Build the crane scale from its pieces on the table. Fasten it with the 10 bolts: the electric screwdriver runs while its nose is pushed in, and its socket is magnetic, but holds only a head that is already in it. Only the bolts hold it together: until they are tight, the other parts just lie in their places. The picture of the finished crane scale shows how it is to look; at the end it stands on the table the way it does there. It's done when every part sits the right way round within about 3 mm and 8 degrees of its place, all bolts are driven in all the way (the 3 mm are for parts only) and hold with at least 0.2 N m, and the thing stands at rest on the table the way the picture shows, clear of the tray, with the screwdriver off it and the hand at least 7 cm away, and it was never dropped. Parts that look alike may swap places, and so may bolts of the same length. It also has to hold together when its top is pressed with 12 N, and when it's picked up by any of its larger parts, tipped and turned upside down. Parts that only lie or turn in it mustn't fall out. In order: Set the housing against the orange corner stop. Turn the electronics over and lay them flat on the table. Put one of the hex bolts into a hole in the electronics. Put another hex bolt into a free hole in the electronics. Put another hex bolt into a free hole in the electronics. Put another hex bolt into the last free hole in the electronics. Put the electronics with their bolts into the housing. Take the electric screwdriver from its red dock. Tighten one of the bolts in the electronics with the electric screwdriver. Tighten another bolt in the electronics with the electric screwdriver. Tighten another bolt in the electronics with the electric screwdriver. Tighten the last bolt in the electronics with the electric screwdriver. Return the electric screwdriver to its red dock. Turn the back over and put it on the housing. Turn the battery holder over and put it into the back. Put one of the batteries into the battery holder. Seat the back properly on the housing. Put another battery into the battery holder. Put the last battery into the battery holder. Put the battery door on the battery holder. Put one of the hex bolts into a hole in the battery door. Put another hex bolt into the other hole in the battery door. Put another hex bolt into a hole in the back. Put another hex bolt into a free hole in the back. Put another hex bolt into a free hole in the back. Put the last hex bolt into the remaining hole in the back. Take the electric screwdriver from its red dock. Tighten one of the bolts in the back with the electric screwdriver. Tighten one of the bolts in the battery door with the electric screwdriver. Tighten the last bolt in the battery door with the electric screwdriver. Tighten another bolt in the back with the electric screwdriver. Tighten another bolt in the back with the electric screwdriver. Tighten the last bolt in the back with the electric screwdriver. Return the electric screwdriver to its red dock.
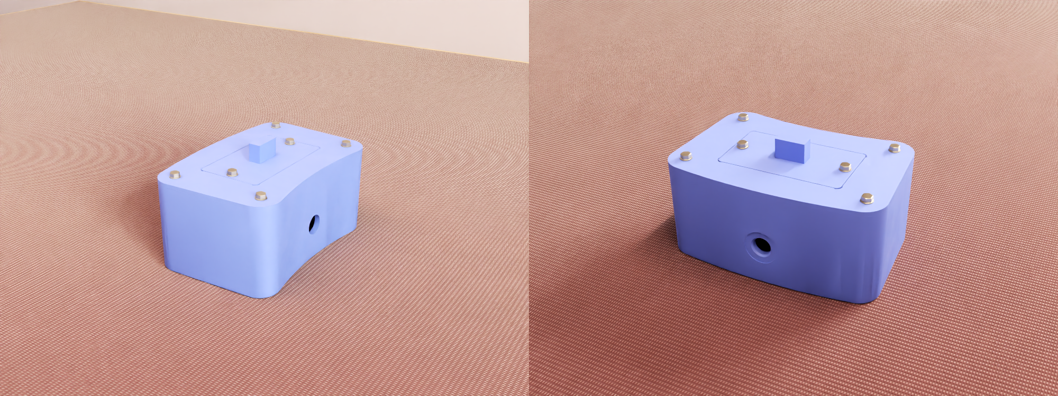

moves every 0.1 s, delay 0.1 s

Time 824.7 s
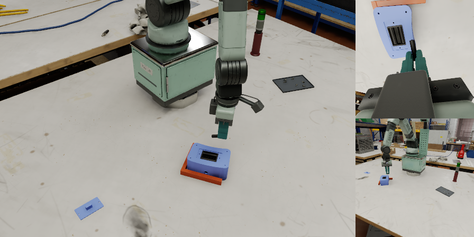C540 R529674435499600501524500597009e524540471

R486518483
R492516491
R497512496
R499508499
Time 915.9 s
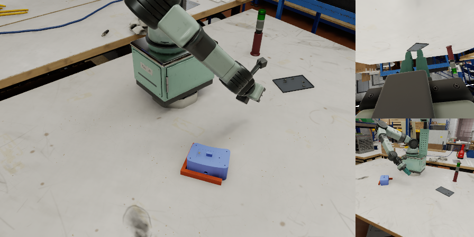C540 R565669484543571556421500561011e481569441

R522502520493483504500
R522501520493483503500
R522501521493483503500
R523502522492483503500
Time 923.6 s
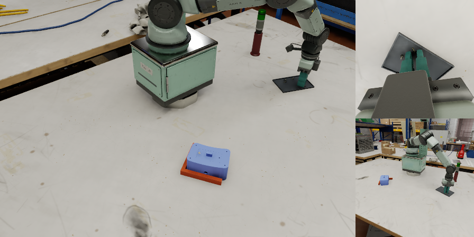C540 R628699544500600500448500414011e576585512

hold
R500501500
R500500500500500500496
hold
R500500500500500500496
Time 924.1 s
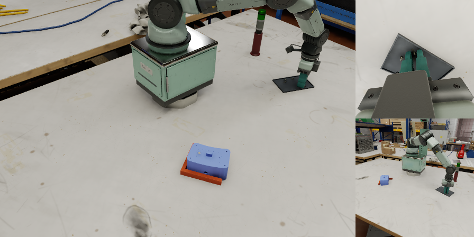C540 R628700544500600500448500414011e576586512

R500500500500500500497
R500500500500500500497
hold
hold
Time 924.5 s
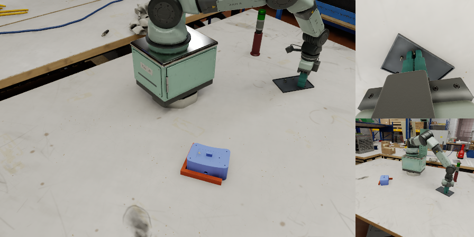C540 R628700544500600500448500414006e576586512

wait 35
R499494499
R498489494
R497489479497498503500
R494492463495496506500
R491494453494496507500
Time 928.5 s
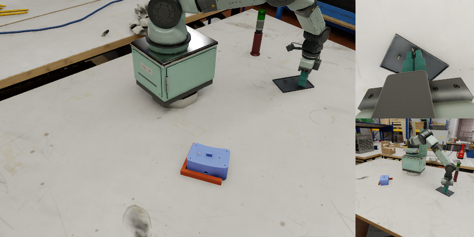C540 R627697540499600498449498414006e575583510

R487494448493496508500
R483494447493495510500
R481494449494495510500
R479494449495496510500e493498477
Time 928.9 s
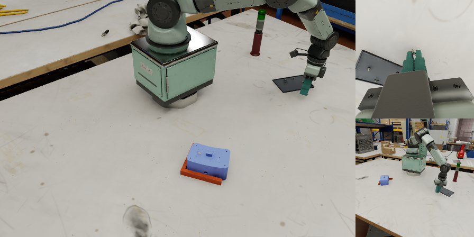C540 R621694519487599489456484412006e573581502

R478493450495497511500
R476493450495497511500
R475493448496496511500
R472492448497496512500
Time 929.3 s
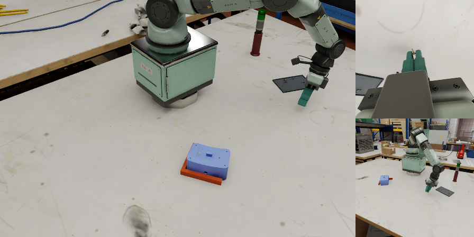C540 R612691497474595481464472411006e570580493

R472490452497497512500e490499479
R470488452497497513500
R469488452498498513500
R466488454499498513500
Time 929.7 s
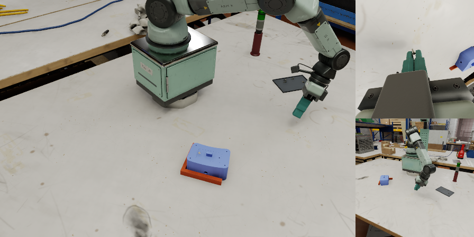C540 R600687476459588475475463411006e566579484

R463488458500498513500
R460488459500499514500e487499480
R460488461500499514500
R461487461501499515500
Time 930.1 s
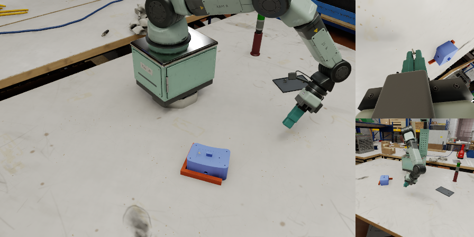C540 R585682458443578474484459410006e560578476

R464485464503500515500
R461485465504501515500
R457485466504501515500
R456486469505502515500e485505481
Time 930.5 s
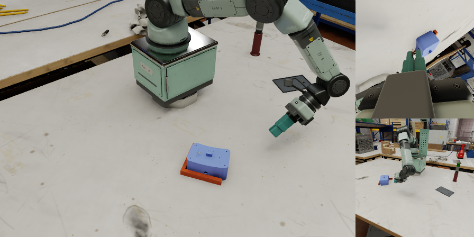C540 R568676442428565477493460408006e556579469

R456487471506503516500
R454490473508504516500
R456493477509504515500
R456497482510505515500
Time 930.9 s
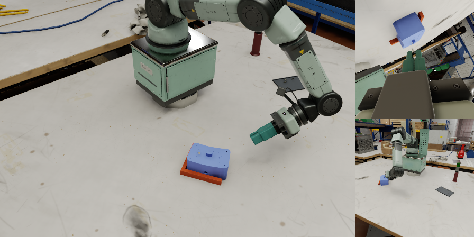C540 R549671429414549486498468405006e549582461

R457501488511506515500
R462508496512508513500
R469515502512508510500e488529484
R480519505509507507500
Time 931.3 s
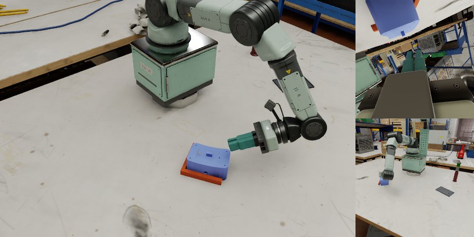C540 R531671424405532500494483402006e545590455

R491519505505505504500
R497516505503503502500
R498512503
R500507502
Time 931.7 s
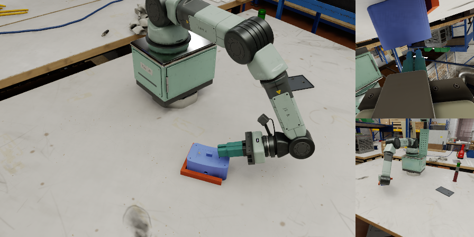C540 R526679426404525511487493401006e542600451

hold
hold
hold
hold
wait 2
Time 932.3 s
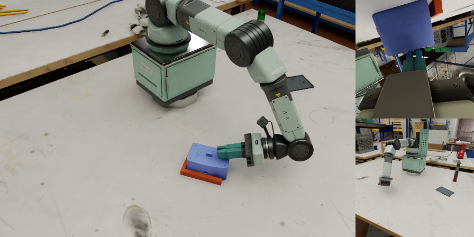C540 R526680427404524511487493401006e543602451

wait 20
R500501500
R501502499
R501503499
R501503499
R500503499
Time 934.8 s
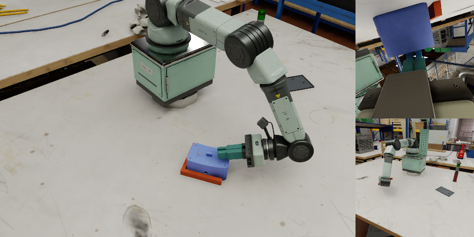C540 R526681426404524511487493401006e543603451

R500502499
R501501500
hold
R500501501
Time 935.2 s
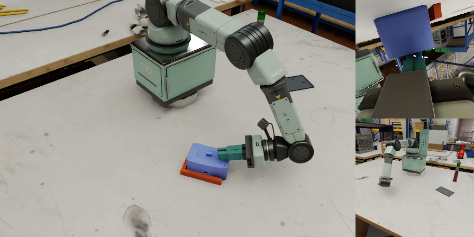C540 R526682426404524511487493401006e543604452

hold
R499500500
R499500499
hold
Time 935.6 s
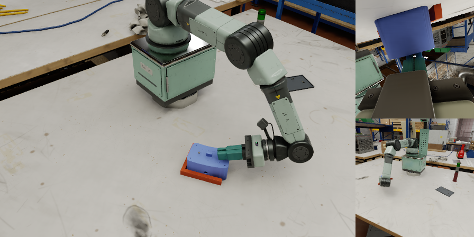C540 R526682426404525511487493401006e543604452

R501500499
hold
R501500500
hold
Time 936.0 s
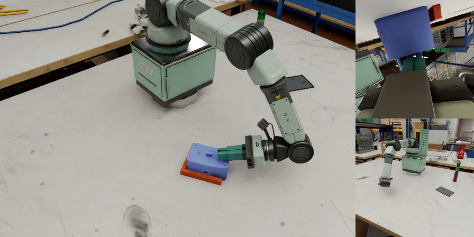C540 R526682426404524511487493401006e543604452

hold
R500500500
hold
R499501500
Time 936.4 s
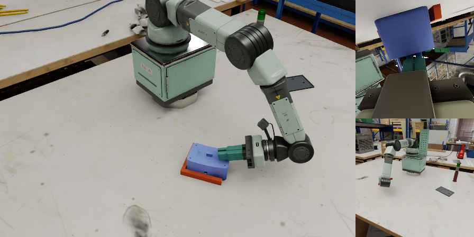C540 R527682426404524511487493401006e543604452

hold
hold
hold
hold
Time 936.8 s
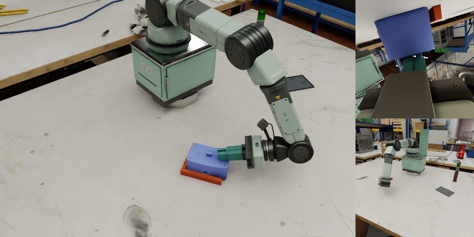C540 R526682426404524511487493401006e543604452

hold
hold
hold
hold
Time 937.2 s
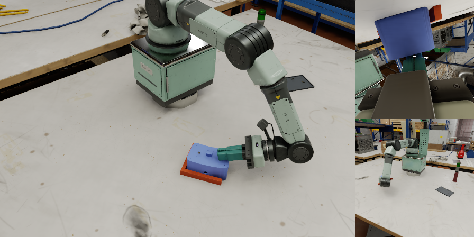C540 R526682426404524511487493401006e543604452

hold
R500500499500500500505
hold
hold
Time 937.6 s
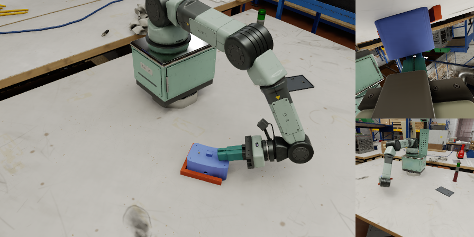C540 R526682426404524511487493401006e543604452

hold
hold
hold
hold
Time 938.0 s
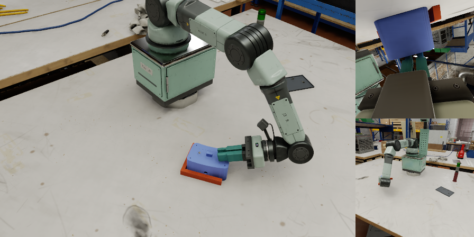C540 R526682426404524511487493401011e543604452

hold
hold
hold
hold
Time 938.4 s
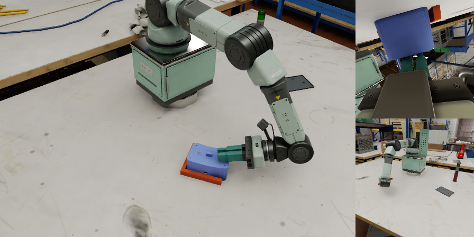C540 R526682426404524511487493401011e543604452

hold
hold
hold
hold
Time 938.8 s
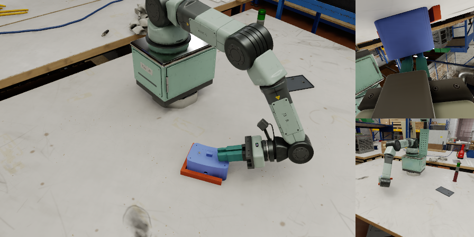C540 R526682426404524511487493401011e543604452

hold
hold
hold
hold
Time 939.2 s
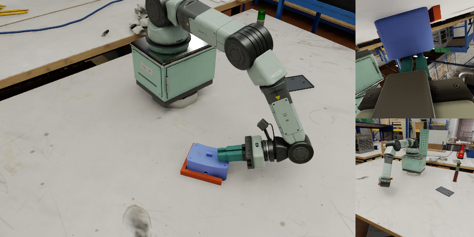C540 R526682426404524511487493401011e543604452

hold
hold
hold
hold
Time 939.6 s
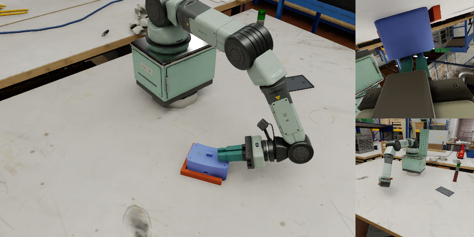C540 R526682426404524511487493401011e543604452

hold
hold
hold
hold
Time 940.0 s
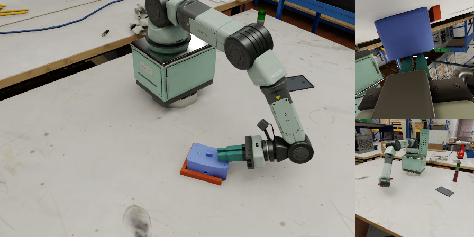C540 R526682426404524511487493401011e543604452

hold
hold
hold
hold
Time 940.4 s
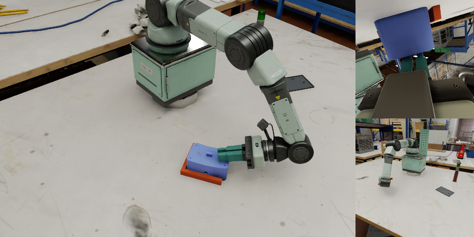C540 R526682426404524511487493401011e543604452

hold
hold
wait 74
R501497501
R501491501e504491504
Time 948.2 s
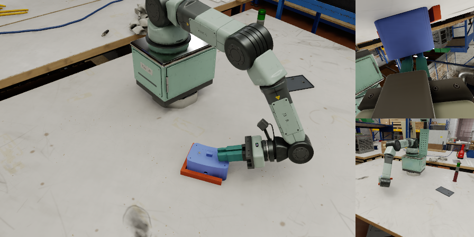C540 R526682426404524511487493401011e543604452

R506486507500499499500
R515484519500497498500
R523485529500494496500
R528489536500489493500
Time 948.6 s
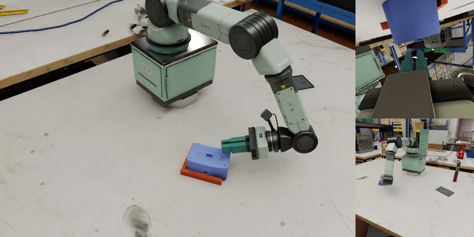C540 R531677431404527508490493401011e546598454

R528493537500486491500
R526497533501484491500
R524499530502484490500
R523500530502484490500
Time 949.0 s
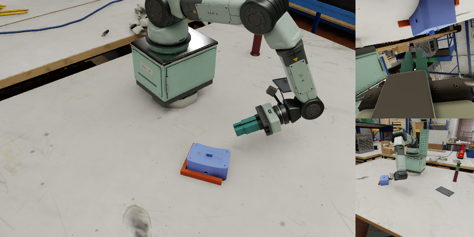C540 R542674446408538488511494401011e553584464

R523500531503484490500
R523500530504483490500
R522500529504483490500
R523500531504484491500
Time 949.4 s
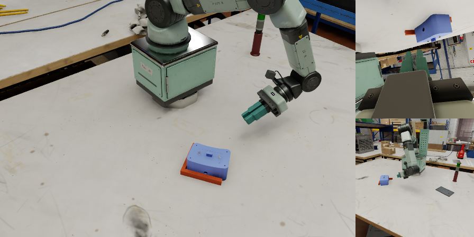C540 R552674459421552468534495406011e557574473

R525501532505484491500
R526502531506483491500
R527503530506483491500e504490515
R528504529507484492500
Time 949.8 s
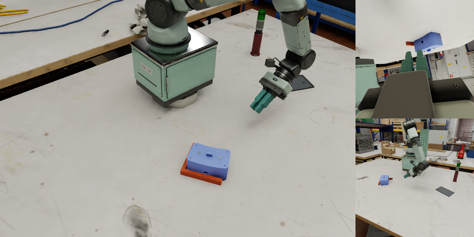C540 R562675472438564455555495417011e559567483

R529504529507483493500
R530502527507483493500
R532502526508483493500
R533502524509484494500
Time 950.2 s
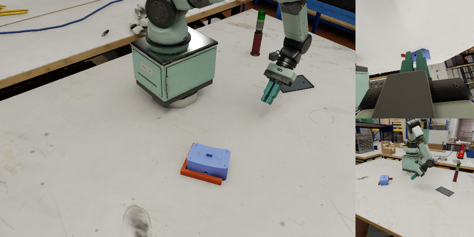C540 R575676484458575449574496433011e561564489

R533502526509484495500
R531504528509483495500e503501505
R530505529509483495500
R530505528509483496500
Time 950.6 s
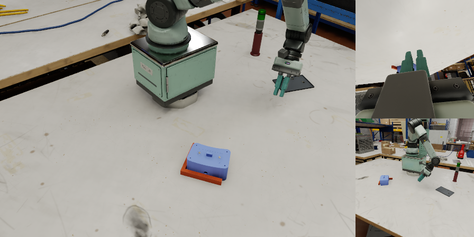C540 R589677496476584452588498453011e562564493

R530504529510483496500
R529503529511483497500
R528504530510484498500
R528506532510483498500e505511500
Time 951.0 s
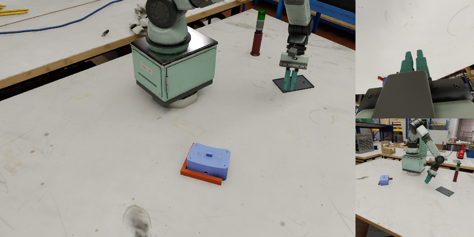C540 R601679508491592461597499475011e564565494

R526506533511483498500
R525505533511484499500
R526505534510483500500
R524506534510483501500
